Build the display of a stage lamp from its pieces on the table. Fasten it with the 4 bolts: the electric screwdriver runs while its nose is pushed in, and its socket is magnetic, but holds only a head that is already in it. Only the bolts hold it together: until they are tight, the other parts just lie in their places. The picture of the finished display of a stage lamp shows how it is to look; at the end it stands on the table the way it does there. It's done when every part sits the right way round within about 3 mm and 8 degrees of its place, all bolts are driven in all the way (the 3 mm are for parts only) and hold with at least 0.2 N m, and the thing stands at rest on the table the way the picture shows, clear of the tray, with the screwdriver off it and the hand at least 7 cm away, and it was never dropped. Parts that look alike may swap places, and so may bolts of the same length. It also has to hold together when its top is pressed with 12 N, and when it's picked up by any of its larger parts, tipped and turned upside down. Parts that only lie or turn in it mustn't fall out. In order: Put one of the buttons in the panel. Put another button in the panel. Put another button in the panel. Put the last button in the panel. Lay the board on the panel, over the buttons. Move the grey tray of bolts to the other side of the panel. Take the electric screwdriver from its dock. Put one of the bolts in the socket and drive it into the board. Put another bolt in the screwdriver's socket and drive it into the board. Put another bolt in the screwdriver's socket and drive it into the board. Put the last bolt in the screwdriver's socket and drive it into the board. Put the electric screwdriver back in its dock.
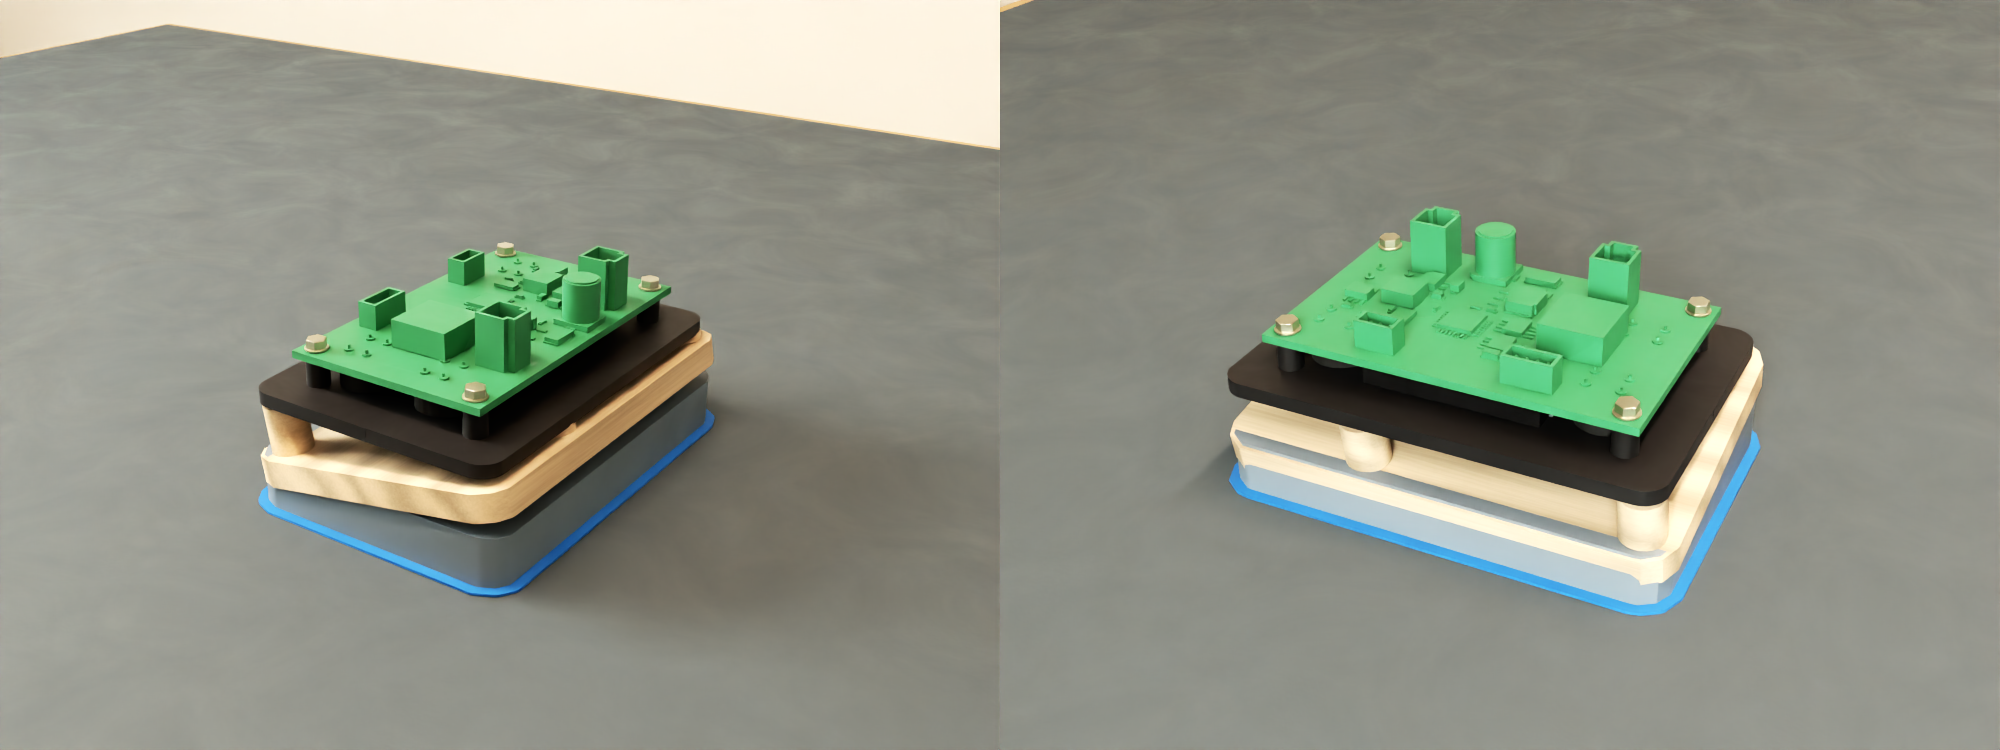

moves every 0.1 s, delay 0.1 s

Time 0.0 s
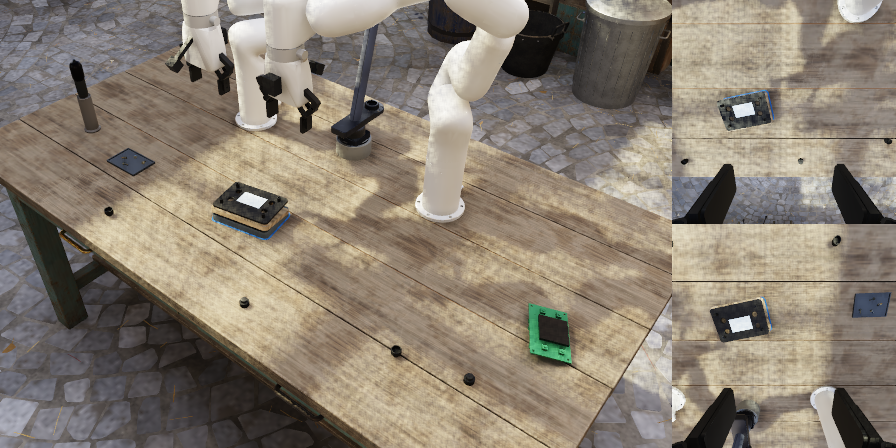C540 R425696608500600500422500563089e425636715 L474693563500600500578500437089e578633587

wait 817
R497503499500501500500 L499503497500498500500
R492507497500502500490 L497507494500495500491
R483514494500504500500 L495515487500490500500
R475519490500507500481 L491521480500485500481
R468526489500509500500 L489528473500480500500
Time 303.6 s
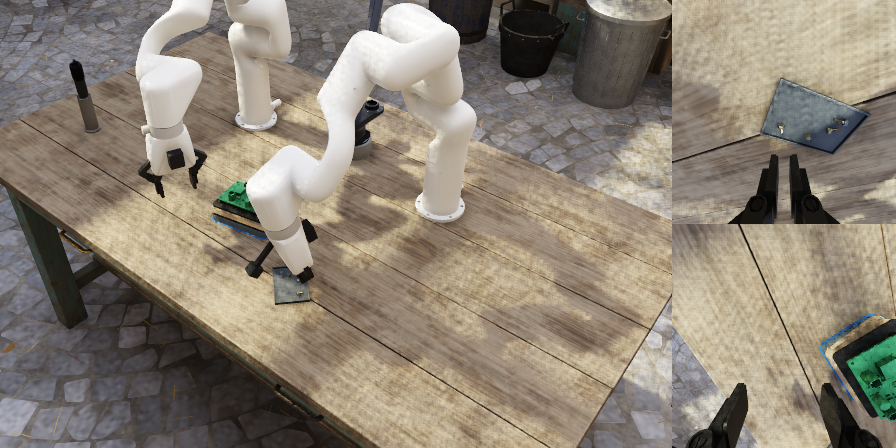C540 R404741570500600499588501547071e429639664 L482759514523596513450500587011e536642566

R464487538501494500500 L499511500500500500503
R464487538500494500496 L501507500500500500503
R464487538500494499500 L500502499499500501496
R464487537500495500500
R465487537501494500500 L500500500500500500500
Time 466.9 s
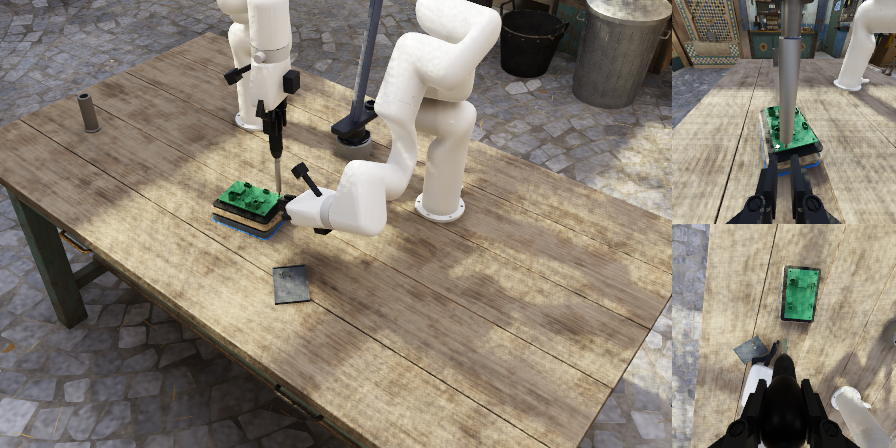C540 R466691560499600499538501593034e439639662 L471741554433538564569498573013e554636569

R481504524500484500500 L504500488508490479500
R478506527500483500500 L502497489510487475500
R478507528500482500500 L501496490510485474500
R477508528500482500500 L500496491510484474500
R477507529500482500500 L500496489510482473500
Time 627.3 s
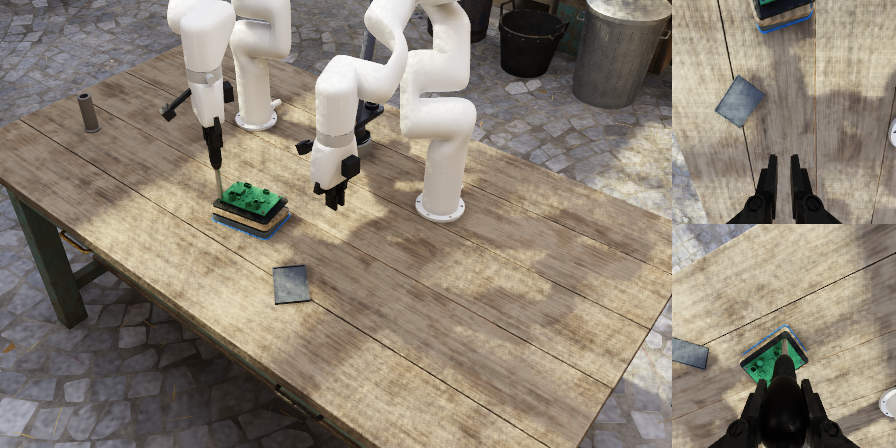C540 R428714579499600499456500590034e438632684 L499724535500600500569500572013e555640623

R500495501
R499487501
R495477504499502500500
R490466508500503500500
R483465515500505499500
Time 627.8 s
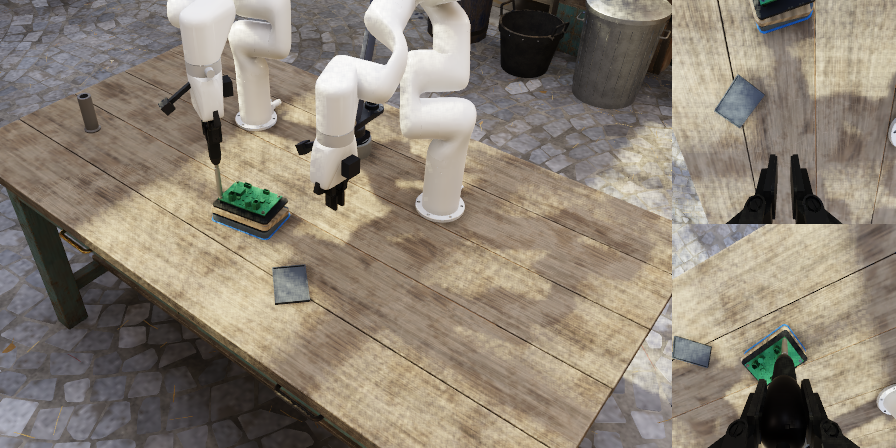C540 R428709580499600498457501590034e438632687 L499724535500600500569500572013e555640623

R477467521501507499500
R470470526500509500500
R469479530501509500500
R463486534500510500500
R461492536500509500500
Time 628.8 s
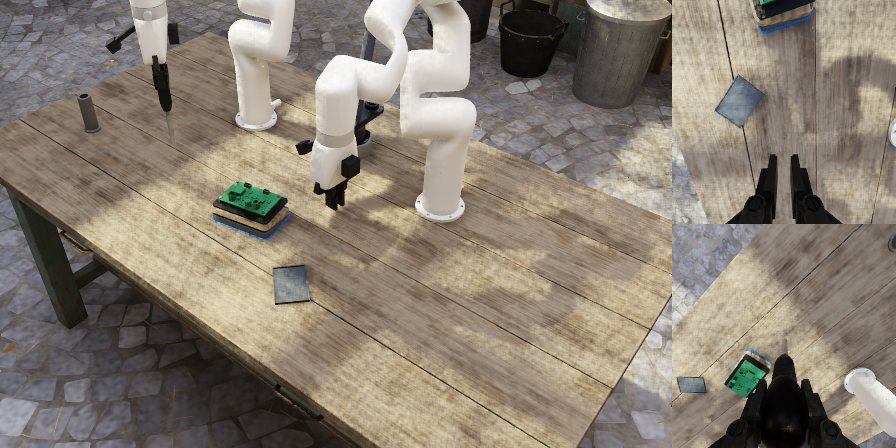C540 R394692610499600498485501599034e443633706 L499724535500600500569500572013e555640623

R460500537500509500500
R461499535500509501500
R462500535501510500500
R461500536501510500500
R461498536500509500500
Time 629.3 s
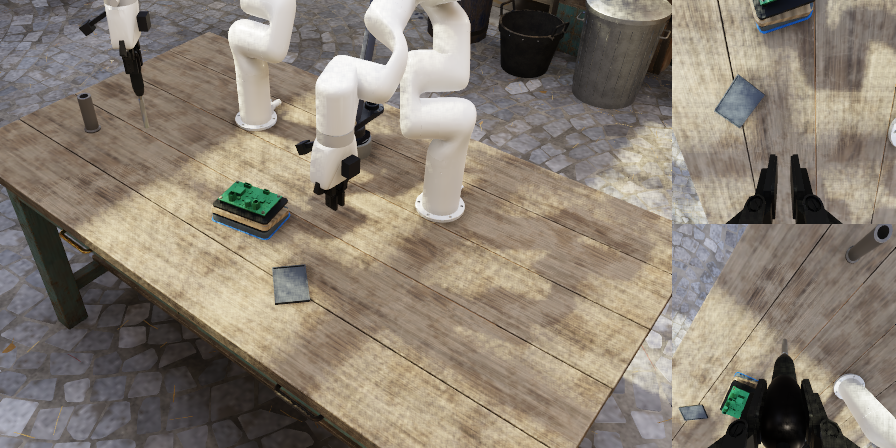C540 R373692629499600499503501600034e445634709 L499724535500600500569500572013e555640623

R461498535500509500500
R460499537500510500500
R462499536500509501500
R460499537500510501500
R461499536500509500500
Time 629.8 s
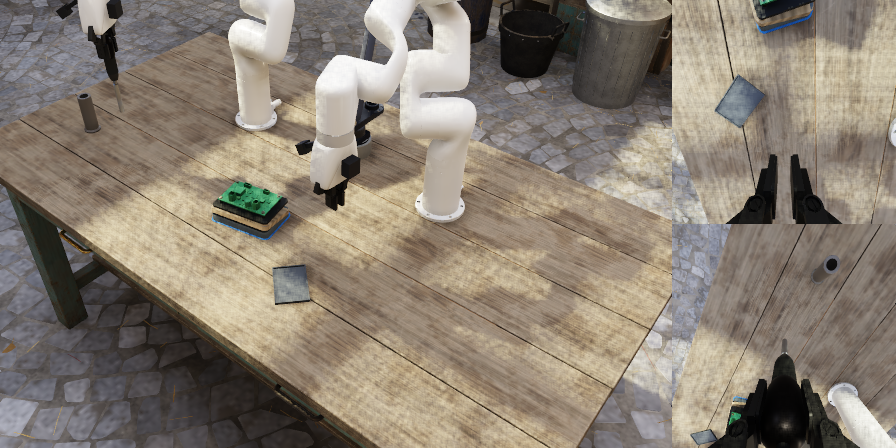C540 R352692648499600499520501598034e442633707 L499724535500600500569500572013e555640623

R461500536500509500500
R460500537500510501500
R461500535500510501500
R462502534501509500500
R464505533500508500500
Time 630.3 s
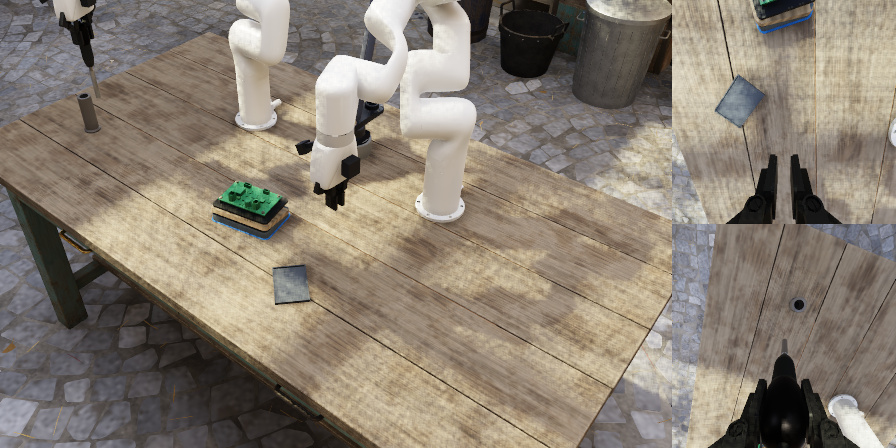C540 R331692667499600499537502593034e434632699 L499724535500600500569500572013e555640623

R469507527500507501500
R476509522500506501500
R486508513500504500500
R494506507
R498504503
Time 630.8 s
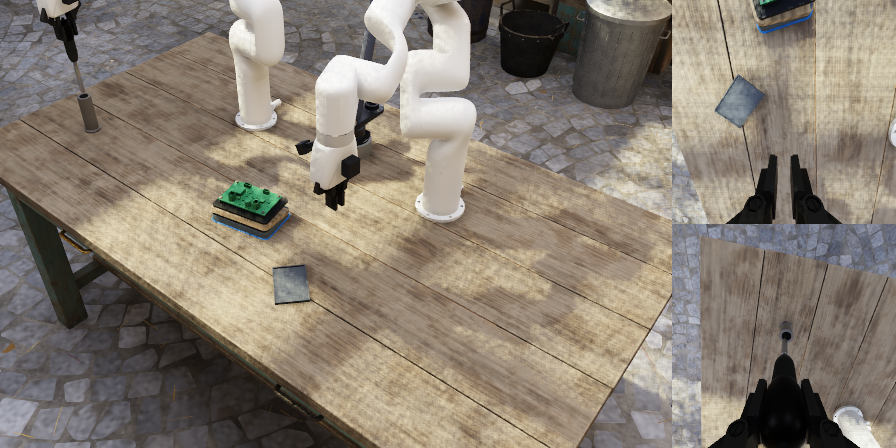C540 R317696680499600499548501588034e423633691 L499724535500600500569500572013e555640623

hold
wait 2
R500499499
hold
hold
R500500500
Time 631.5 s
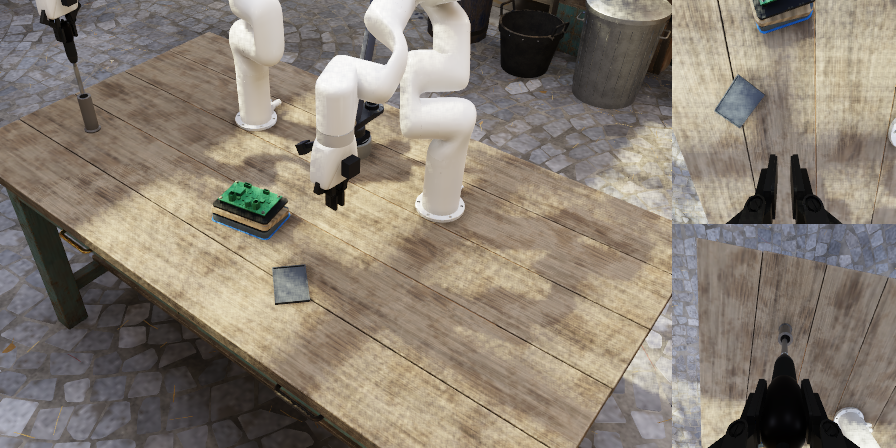C540 R316697681499600499548501588034e423633691 L499724535500600500569500572013e555640623

R500505500
R500512500
R501520500
R501525500
R501529500501500501500
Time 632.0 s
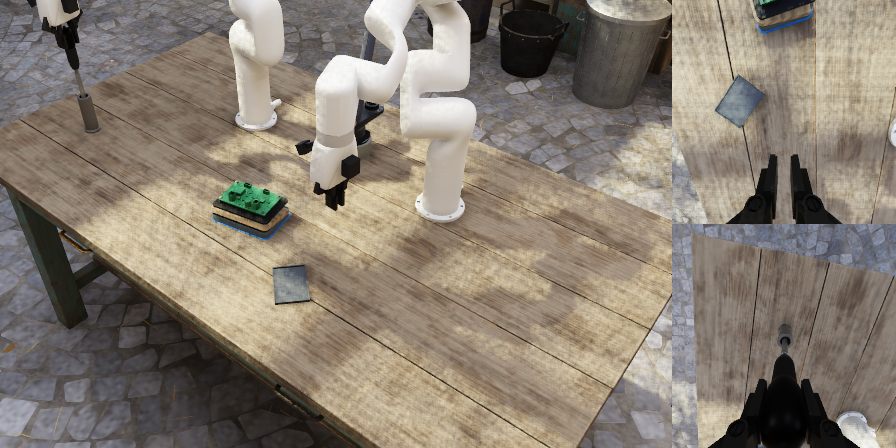C540 R317704681499600499548501588034e423633691 L499724535500600500569500572013e555640623

R500529500
R501530499
R501528500
R500524500
R500521501
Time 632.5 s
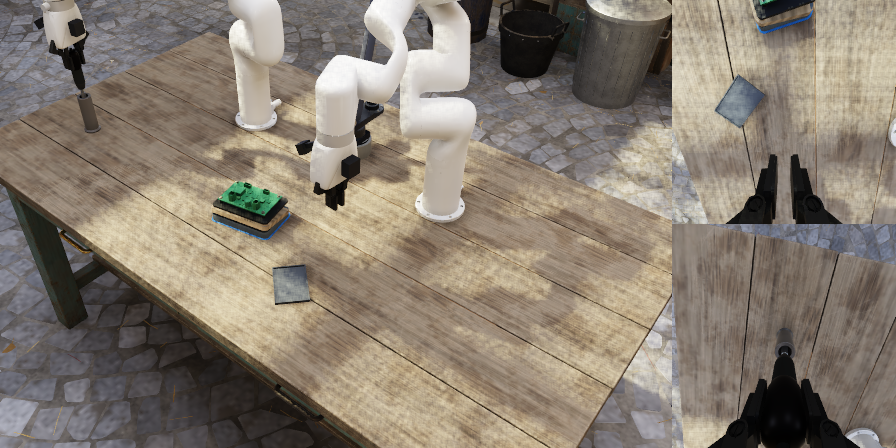C540 R317719681498600500548501588034e422634690 L499724535500600500569500572013e555640623

R500516501
R500511501
R500507500
R500505500
hold
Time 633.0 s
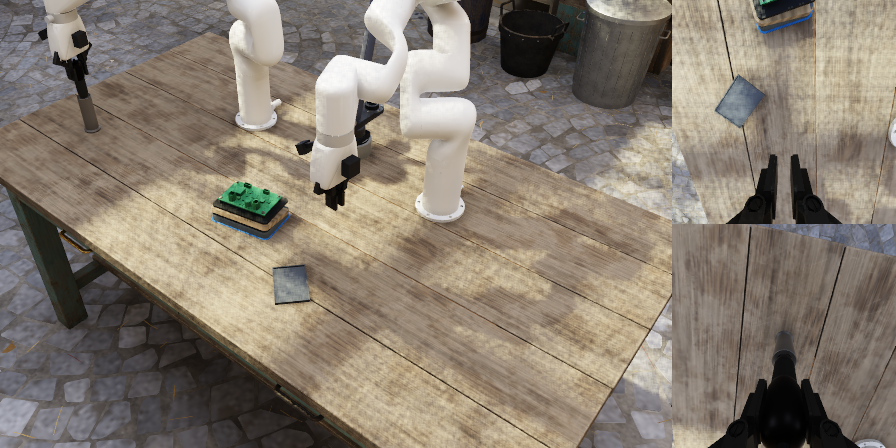C540 R317727681498600500548501588034e420634688 L499724535500600500569500572013e555640623

hold
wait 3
R500500500500500500526
hold
hold
hold
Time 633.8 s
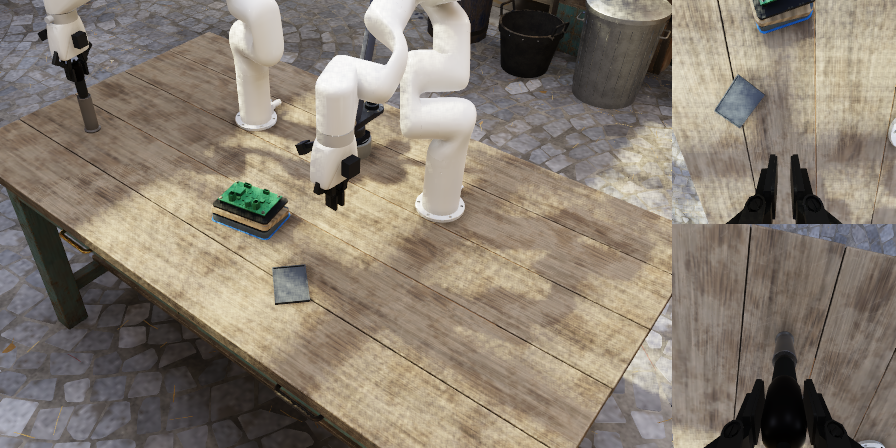C540 R317727681498600500548501588044e419634688 L499724535500600500569500572013e555640623

hold
hold
hold
R500497500
R500492500
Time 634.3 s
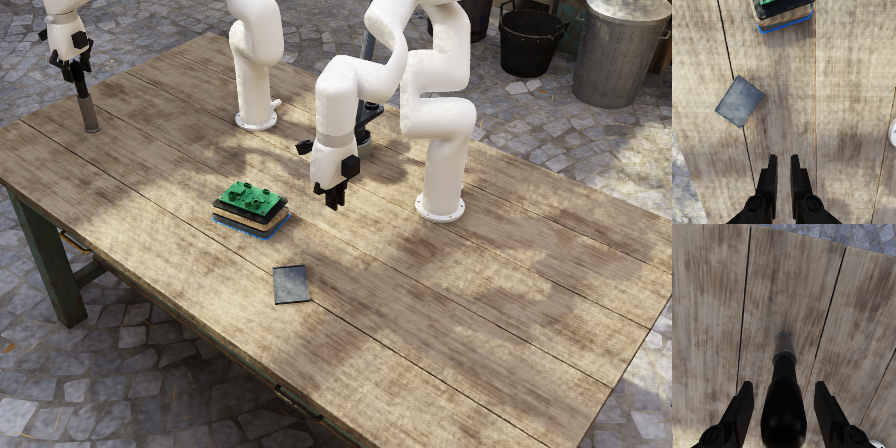C540 R317727681498600500548501588060e419634688 L499724535500600500569500572013e555640623

R500483500
R500475500
R500468500
R500465499
R500469499
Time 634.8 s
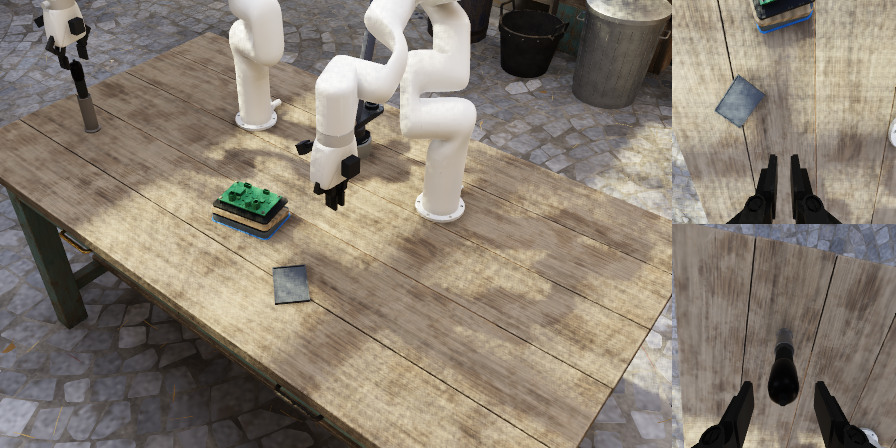C540 R317715681498600500548501588060e422633690 L499724535500600500569500572013e555640623

R500478500
R500489501
R499495500
hold
hold
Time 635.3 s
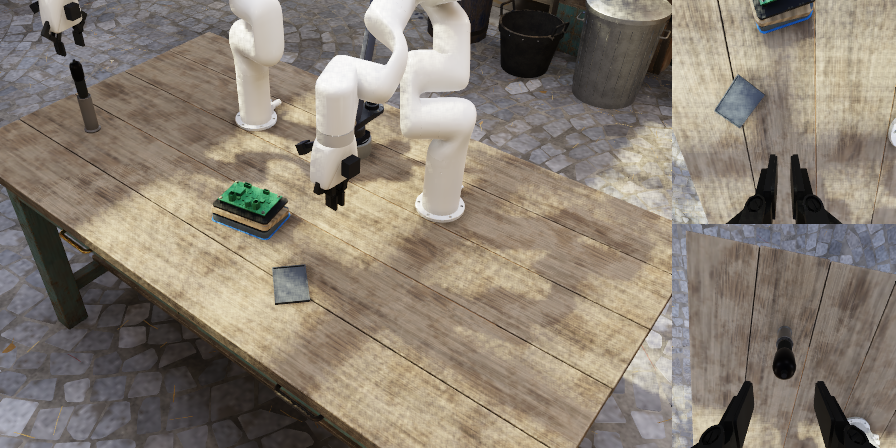C540 R317707681498600500548501588060e423633691 L499724535500600500569500572013e555640623

hold
hold
hold
hold
hold
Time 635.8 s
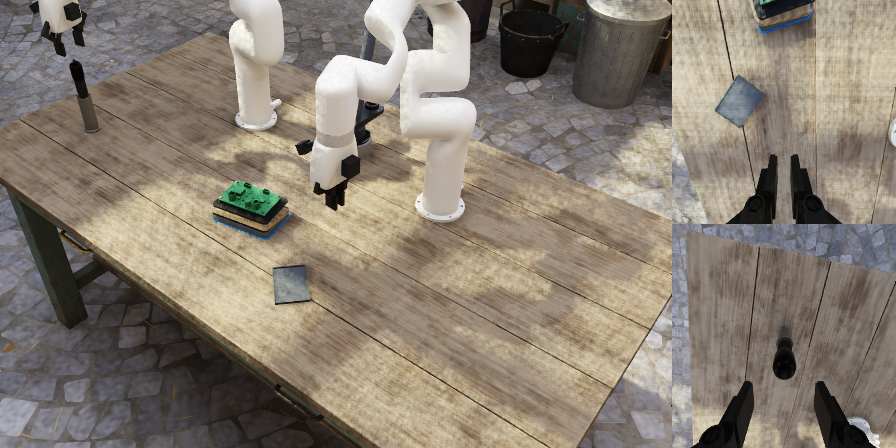C540 R317707681498600500548501588060e423633691 L499724535500600500569500572013e555640623

hold
hold
hold
hold
hold
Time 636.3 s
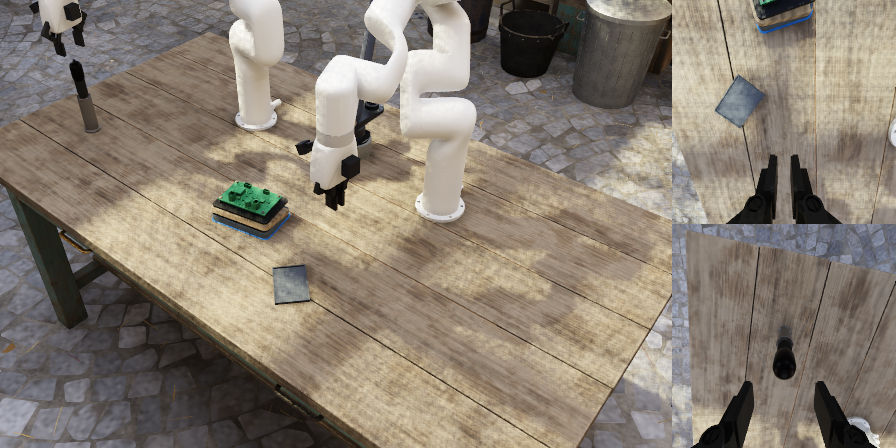C540 R317707681498600500548501588060e423633691 L499724535500600500569500572013e555640623

done
